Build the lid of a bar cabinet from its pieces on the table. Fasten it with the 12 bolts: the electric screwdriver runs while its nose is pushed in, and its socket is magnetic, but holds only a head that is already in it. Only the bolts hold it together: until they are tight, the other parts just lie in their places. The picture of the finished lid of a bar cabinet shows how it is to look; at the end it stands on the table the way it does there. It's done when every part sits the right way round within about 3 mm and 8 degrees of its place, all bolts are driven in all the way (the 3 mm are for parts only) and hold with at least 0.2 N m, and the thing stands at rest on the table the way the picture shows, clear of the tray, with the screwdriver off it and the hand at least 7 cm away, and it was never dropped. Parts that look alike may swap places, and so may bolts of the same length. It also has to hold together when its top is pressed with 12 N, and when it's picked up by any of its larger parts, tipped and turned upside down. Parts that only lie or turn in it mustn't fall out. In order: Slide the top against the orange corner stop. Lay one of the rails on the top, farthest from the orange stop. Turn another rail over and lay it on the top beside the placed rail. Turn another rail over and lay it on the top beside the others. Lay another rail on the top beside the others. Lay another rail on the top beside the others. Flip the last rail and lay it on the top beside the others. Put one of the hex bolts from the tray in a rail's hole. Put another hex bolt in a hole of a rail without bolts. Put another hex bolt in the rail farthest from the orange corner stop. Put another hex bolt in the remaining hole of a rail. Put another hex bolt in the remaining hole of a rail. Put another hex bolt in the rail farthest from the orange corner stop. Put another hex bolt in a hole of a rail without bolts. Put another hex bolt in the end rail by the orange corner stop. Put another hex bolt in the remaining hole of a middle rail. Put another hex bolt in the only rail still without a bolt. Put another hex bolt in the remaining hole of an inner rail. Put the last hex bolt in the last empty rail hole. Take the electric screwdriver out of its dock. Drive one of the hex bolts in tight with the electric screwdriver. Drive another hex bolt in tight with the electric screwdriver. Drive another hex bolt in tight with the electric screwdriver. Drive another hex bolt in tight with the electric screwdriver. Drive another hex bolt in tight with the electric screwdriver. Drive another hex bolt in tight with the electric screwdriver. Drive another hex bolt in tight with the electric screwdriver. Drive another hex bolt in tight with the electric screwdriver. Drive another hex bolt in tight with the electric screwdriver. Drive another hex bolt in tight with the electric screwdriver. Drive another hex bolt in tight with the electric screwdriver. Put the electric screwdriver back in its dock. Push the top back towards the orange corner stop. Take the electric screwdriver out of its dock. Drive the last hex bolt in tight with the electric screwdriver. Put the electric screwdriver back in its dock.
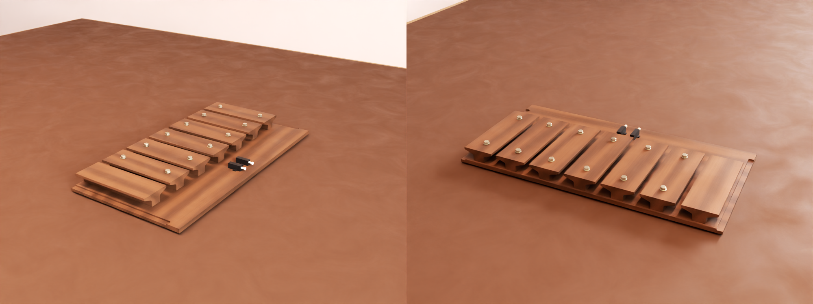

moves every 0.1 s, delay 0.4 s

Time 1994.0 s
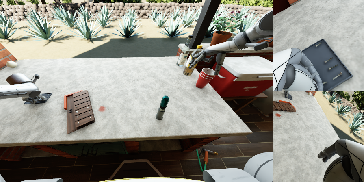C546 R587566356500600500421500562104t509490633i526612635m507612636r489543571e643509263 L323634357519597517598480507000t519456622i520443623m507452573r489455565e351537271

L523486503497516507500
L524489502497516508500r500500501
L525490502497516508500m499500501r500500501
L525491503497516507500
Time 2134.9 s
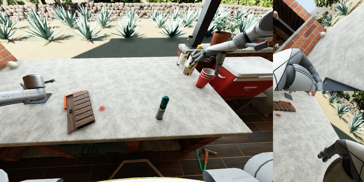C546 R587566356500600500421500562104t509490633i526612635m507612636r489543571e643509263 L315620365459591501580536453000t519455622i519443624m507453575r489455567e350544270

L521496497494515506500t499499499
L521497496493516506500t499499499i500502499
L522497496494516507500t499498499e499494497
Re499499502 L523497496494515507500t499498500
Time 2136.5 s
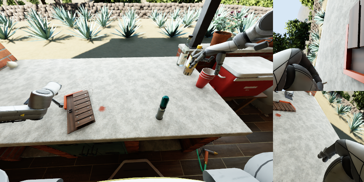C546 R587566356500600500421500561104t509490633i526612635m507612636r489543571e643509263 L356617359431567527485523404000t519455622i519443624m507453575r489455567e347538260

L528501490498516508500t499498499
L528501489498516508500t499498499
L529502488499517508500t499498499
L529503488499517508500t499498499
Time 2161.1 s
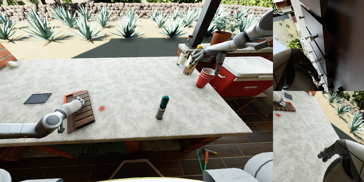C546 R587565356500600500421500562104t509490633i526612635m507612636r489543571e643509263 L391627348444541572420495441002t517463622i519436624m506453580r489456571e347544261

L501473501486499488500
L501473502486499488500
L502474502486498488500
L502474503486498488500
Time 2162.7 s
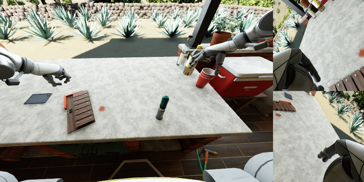C546 R587566356500600500421500562104t509490633i526612635m507612636r489543571e643509263 L395582347486597518424501436002t517463622i519436624m506453580r489456571e349516244

L501493499497499499500
L500497499
hold
hold
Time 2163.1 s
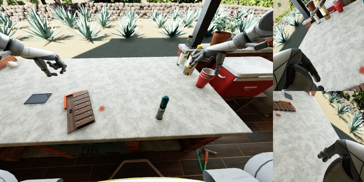C546 R587566356500600500421500562104t509490633i526612635m507612636r489543571e643509263 L398568348500600503426501433002t517463622i519436624m506453580r489456571e351513249

hold
B500502500
B500511500
B500523500
L496501499 B500535500
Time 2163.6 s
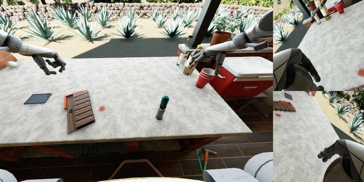C546 R587566356500600500421500562104t509490633i526612635m507612636r489543571e643509263 L398566348500600500427500432002t517463622i519436624m506453580r489456571e351512250

B500546500
L496501499500500499500 B500554500
B499559500
B499562500
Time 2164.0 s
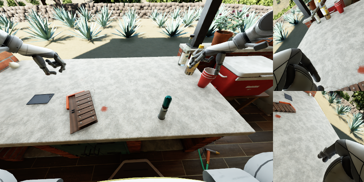C546 R587566356499600500421499562104t509490633i526612635m507612636r489543571e643509263 L398566348500600500427500432002t517463622i519436624m506453580r489456571e352512250

B500563500
B500560500
B500554500
L502498499 B500546500
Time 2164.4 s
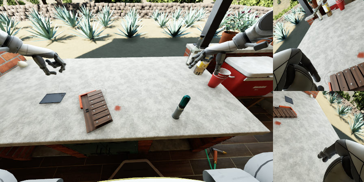C546 R587566356500600500421500561104t509490633i526612635m507612636r489543571e646509263 L398567348501600500427500432002t517463622i519436624m506453580r489456571e355512250

B500536500
B500524500
B500511500
hold
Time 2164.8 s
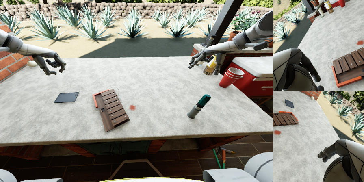C546 R588566356500600500421500562104t509490633i526612635m507612636r489543571e646509263 L398567348501600500427501432002t517463622i519436624m506453580r489456571e355512250

hold
hold
hold
hold
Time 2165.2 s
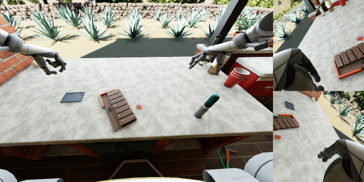C546 R588566356500600500421500562104t509490633i526612635m507612636r489543571e644509263 L399567348501600500427501432002t517463622i519436624m506453580r489456571e353512250

hold
hold
hold
hold
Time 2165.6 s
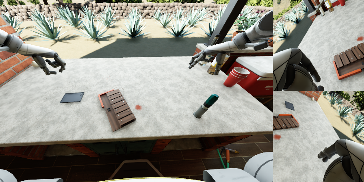C546 R587566356500600500421500562104t509490633i526612635m507612636r489543571e643509263 L398566348501600500427500432002t517463622i519436624m506453580r489456571e351512250

hold
hold
hold
hold
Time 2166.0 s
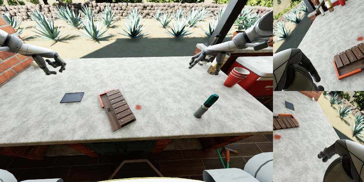C546 R587566356500600500421500561104t509490633i526612635m507612636r489543571e643509263 L398566348501600500427500432002t517463622i519436624m506453580r489456571e351512250

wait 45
L499503501500501500500
L498508504500503499500
L496515508499506498500
L494521512499508497500t500499500i500501500
L492528517499510497500
L491534520499512496500
L491539521498513496500
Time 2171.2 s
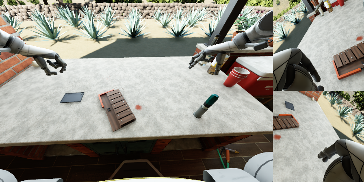C546 R587566356500600500421500562104t509490633i526612635m507612636r489543571e643509263 L398568349501600500426501433002t517463622i519436624m506453580r489456571e352512252

L490542522498514496500e511517547
L490543522498514496500
L491543520499513496500t500499500i500501500
L492543519499513496500e513543541
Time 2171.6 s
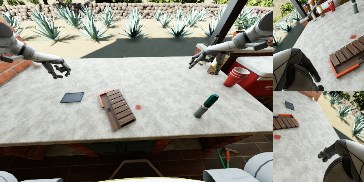C546 R587566356500600500421500562104t509490633i526612635m507612636r489543571e643509263 L395580356506600497416504446001t518462622i519437624m506453580r489456571e353514263

L492542519499513496500e515553539
L492543519499511497500e519557538
Re499499503 L493543518499510498500
L495538512499508498500e527540534
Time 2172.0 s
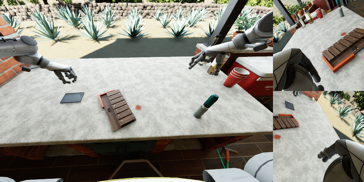C546 R587567356500600500421500562104t509490633i526612635m507612636r489543571e643509262 L391600366512599492407508464000t518462623i519437624m506453580r489456571e358525282

Re499494504 L498531507499504499500
L499524502e516522514
Re499494504 L499511501501501501500
L499507498
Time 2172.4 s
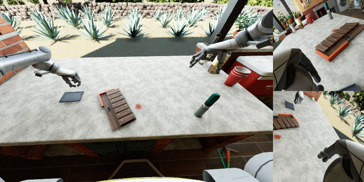C546 R587565356500600500421500562104t509490633i526612635m507612636r489543571e643509262 L387617374516598487403514481000t518461622i519437624m506453580r489456571e367545299

hold
hold
L500499499
hold
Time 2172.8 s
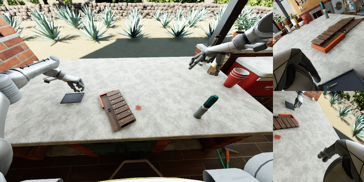C546 R587567356500600500421500561104t509490633i526612635m507612636r489543571e643510262 L386631376517597486402515485000t518461622i519437624m506453580r489456571e373557305

hold
hold
hold
hold
hold
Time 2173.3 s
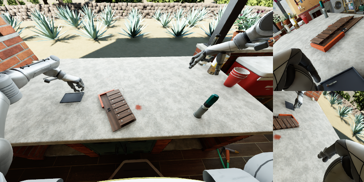C546 R587566356500600500421500562104t509490633i526612635m507612636r489543571e643509262 L386630376517598486402515485000t518461622i519437624m506453580r489456571e373556305

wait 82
L501500497
L501501493
L502504490500499500500
L503507488
L502507490
L501505494
L501503498
L501502499
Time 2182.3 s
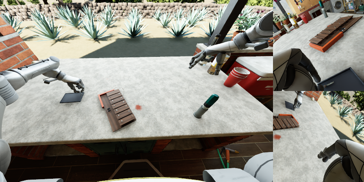C546 R587566356500600500421500561104t509490633i526612635m507612636r489543571e643509262 L386631375516598486402514485000t518461622i519437624m506453580r489456571e370556303

L500501499
L500500499
hold
Lt500498500i500502500
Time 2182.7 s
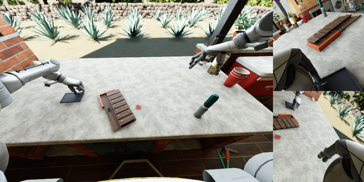C546 R587566356500600500421500562104t509490633i526612635m507612636r489543571e643509262 L387634372517598486402514484000t518461622i519437624m506453580r489456571e368557301

Lt501495500i501505500
Lt501495500
Lt501495500i501505500
Lt500498499i500502499
Lt500496498i500504498m500500497r500500498
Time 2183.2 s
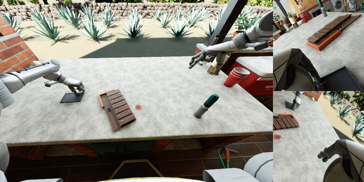C546 R587566356500600500421500562104t509490633i526612635m507612636r489543571e643509262 L387635372517598486402515484000t518460622i519438624m506453580r489456571e369557301

Lr500500497
Lm500500496r500500497
Lm500500497r500500497
Lm500500497r500499497
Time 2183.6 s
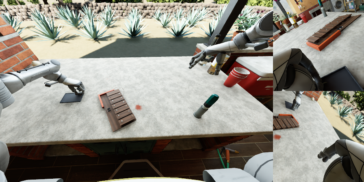C546 R587566356500600500421500562104t509490633i526612635m507612636r489543571e643509262 L387635372517598486402515484000t519455622i520443624m506453580r489456571e369557301

Lm500500497
Lr500499498
hold
hold
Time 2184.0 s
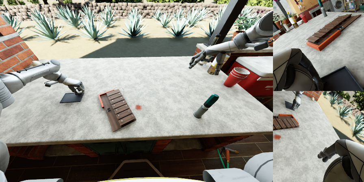C546 R587566356500600500421500562104t509490633i526612635m507612636r489543571e643509262 L387635372517598486402515484000t519455622i520443623m507453576r489456568e369557301

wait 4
Lt500496499
Lt500496499
Lt500496499
hold
Lt500497498
Lt500497498
Lt500497498
Lt500496499
Lt500496499
Lt500496499
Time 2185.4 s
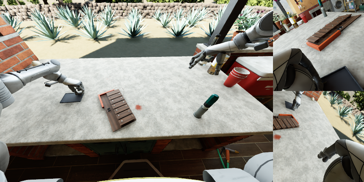C546 R587566356500600500421500562104t509490633i526612635m507612636r489543571e643509262 L387635372517598486402514484000t519455622i520443623m507453573r489455564e369557301

Lt500497498
Lt500497498
Lt500497498
Lt500496499
Lt500496499
Lt500496499
Lt500496498
Lt500497498
Lt500497498
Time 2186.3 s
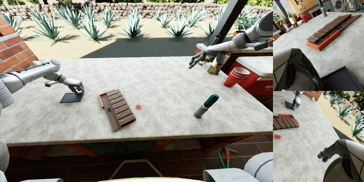C546 R587566356500600500421500561104t509490633i526612635m507612636r489543571e643509262 L387635372517598486402515484000t519455622i520443623m507453573r489455564e369557301

Lt499496498i500502499
Lt499496499
Lt499496499
Lt499496499
Lt499497498
Lt499497498
Lt499497498
Lt499496498
Lt499496499
Lt499496499
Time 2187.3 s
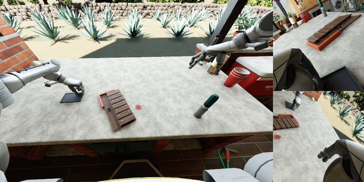C546 R587566356500600500421500562104t509490633i526612635m507612636r489543571e643509262 L387635372517598486402514484000t519455622i520443623m507453573r489455564e369557301

Lt499496499
Lt499496498
Lt499497498
Lt499497498
Lt499496498
Lt499496498
Lt499496498
Lt499496498
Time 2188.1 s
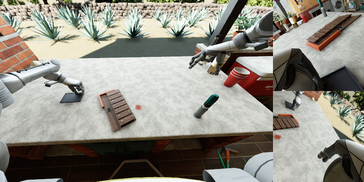C546 R587566356500600500421500562104t509490633i526612635m507612636r489543571e643509262 L387635372517598486402514484000t519455622i519443623m507453573r489455564e369557301

Lt499496498
Lt499496498
Lt499496498
Lt499496498
Lt499496498
Lt499496498
Lt499496498
Lt499496498
L500496499t499497499i500502500
L500492499t499497499m500500501r500500501e502494503
L503485499500500502500t499497499i500501500
L507479499500501505500t499498499m500500502
L512479498499501509500t499498499r500501501
L518484497498502514500t499498499
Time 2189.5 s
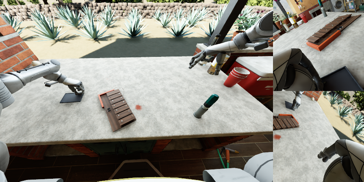C546 R587566356500600500421500562104t509490633i526612635m507612636r489543571e643509262 L387634372517598486402514484000t519455622i520443623m507453573r489455564e368557301

L523487496499502517500t499498499m500500501r500500501
L526489496500502518500t499498499r500500501
L528489495502503518500t499498499e506474504
L529489494504503518500t499498499m500499501r500500501
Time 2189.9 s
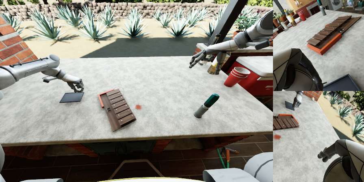C546 R587565356500600500421500561104t509490633i526612635m507612636r489543571e643509262 L389627372511598486402509485000t519455623i519443624m507453574r489455565e367548299

L528490493507503517500t499498499
L529492491509504515500t499498499
L529493491512504513500t499498499e505481500
L528495492515504510500t499498499
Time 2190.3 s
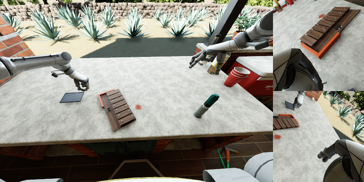C546 R587566356500600500421500562104t509490633i526612635m507612636r489543571e643509262 L399623370482597485403480489000t519455622i519443624m507453575r489456567e367538299

L527495492516505507500t499498499
L526496492517505505500t499498499
L525497492518505503500t499498499
L524498491518505500500t499498499
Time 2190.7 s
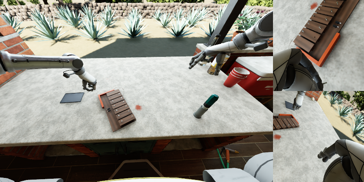C546 R587566356500600500421500561104t509490633i526612635m507612636r489543571e643509262 L411619368459591499410459489000t519455622i519443624m507453575r489456567e369528299

L523499491518505498500t499498499
L521500491519505497500t499498499
L519500492518505495500t499498499
L517502493518505494500t499498499
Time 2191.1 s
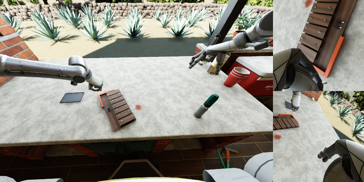C546 R587566356500600500421500561104t509490633i526612635m507612636r489543571e643509263 L422617366451584524413454484000t519455622i519443624m507453575r489456567e368526297

L516503495518505493500t499499500i500502499
L515504495517505492500t499499500
L514504496517506492500
L514504496517506491500
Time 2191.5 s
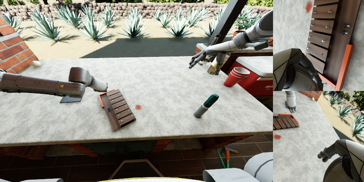C546 R587566356500600500421500561104t509490633i526612635m507612636r489543571e643509263 L433617364457576549410463479000t519454622i519443624m507453575r489456567e363534293

L514505496516505491500
L514506496516505491500
L511510496514505492500
L506516498510503495500e500537486
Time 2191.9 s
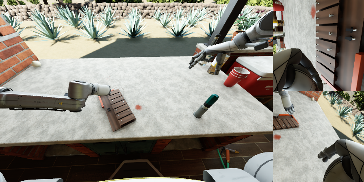C546 R587566356500600500421500561104t509490633i526612635m507612636r489543571e643509263 L440617363468567567405477479000t519455622i519443624m507453575r489456567e358549288

L503516499506502497500
L500512500
L499507500
L499504500
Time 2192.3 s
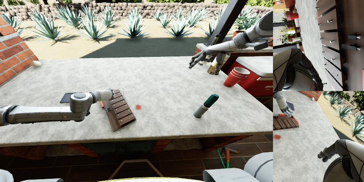C546 R587566356500600500421500562104t509490633i526612635m507612636r489543571e643509263 L449619361484551584401496484000t519455622i519443624m507453575r489456567e356567281

L499502499
L499501499501500500500
hold
L500500499
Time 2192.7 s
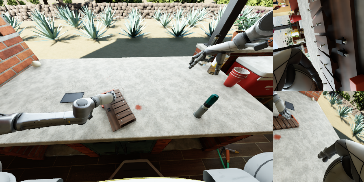C546 R587566356500600500421500562104t509490633i526612635m507612636r489543571e643509263 L450625361487547587401500486000t519455622i519443624m507453575r489456567e357575279

hold
hold
hold
hold
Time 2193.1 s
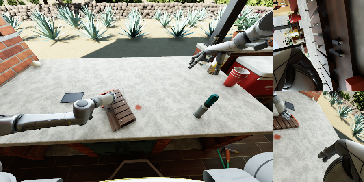C546 R587566356500600500421500562104t509490633i526612635m507612636r489543571e643509263 L450625361487547587401500486000t519455622i519443624m507453575r489456567e357576278

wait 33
L500500499500499499500
L499500499500499497500
L498500498501498495500
L498501497501498493500
L499501498501498493500
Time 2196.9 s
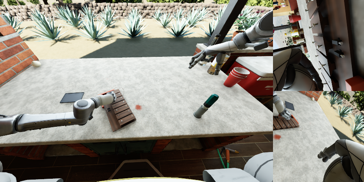C546 R587566356500600500421500562104t509490633i526612635m507612636r489543571e643509263 L450626361487547587401500486000t519454622i519443624m507453575r489456567e357577278

L499502499501499495500
L499502499
hold
L500500500
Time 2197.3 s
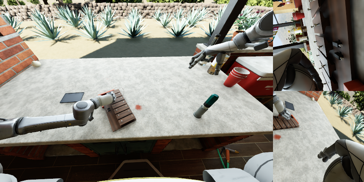C546 R587566356500600500421500561104t509490633i526612635m507612636r489543571e643509263 L450626361488547587402507483000t519454622i519443624m507453575r489456567e357581275

hold
L500500499
hold
L499501499
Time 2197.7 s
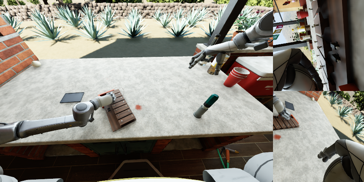C546 R587566356500600500421500562104t509490633i526612635m507612636r489543571e643509263 L450627361490547588402511483000t519454622i519443624m507453575r489456567e357584272

hold
L500500499
L500500499
hold
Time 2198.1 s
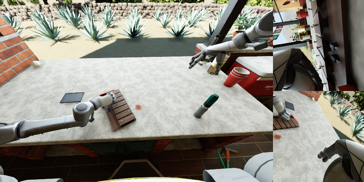C546 R587566356500600500421500562104t509490633i526612635m507612636r489543571e643509263 L450627361490547588402511483000t519454622i519443624m507453575r489456567e357584272

L499500499
hold
hold
L500499499
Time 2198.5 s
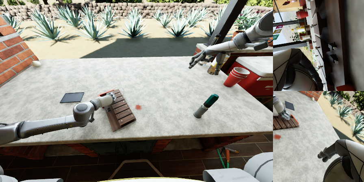C546 R587566356500600500421500562104t509490633i526612635m507612636r489543571e643509263 L450628361490547588402511482000t519454622i519443624m507453575r489456567e357585272

hold
hold
Lm500500501
L500500499
L500501499r500500501
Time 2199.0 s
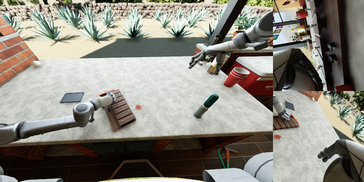C546 R587566356500600500421500562104t509490633i526612635m507612636r489543571e643509263 L450628361490547588402511482000t519454622i519443624m507453575r489456567e357585272

L500501499
L500501499i500500499m500500501
Lt500503500i500497500m500500502r500501502
Lt499507500i499494500m500500502r500501503
Lt499508500i499494500m500500502
